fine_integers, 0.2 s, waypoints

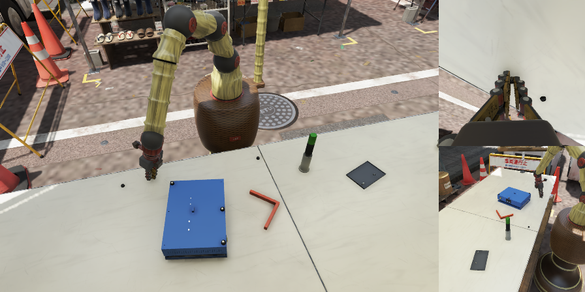R 403 -450 37, -21 -23 -95, 73 -68 0, 6. Base. Camera 1221 -277 961, -70 13 -70, 22 98 -4
40321,-44954,3739,27327,11836,-4404,618,0,0,0

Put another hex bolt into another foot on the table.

39833,-45382,3755,27325,11835,-4404,622,1,-1,0
